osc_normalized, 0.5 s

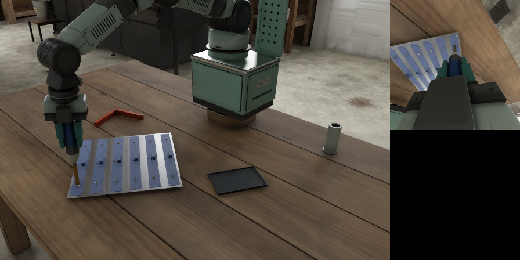R 650 -9 156, 3 -5 -100, 81 -59 5, 31. Camera 975 748 609, -63 -61 -48, -70 72 0

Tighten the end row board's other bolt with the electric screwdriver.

[0.000, 0.000, 0.000, 0.000, 0.000, 0.000, 1.00]
